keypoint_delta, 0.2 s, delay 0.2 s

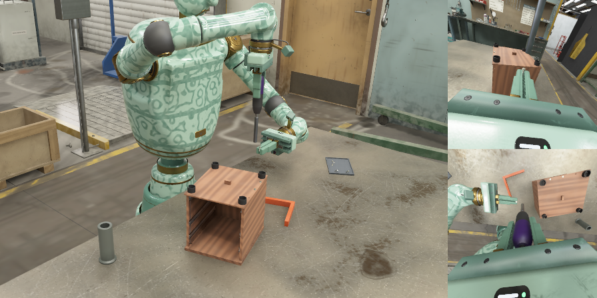R 114 398 1339, 0 100 0, -34 0 -94, 31. L 136 596 1364, -64 4 -77, -77 0 64, 2. Base. Camera 809, 1 40 92, 100 -3 0

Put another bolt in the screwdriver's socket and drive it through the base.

R500499500497500491504500510 L496500495497500502504500496
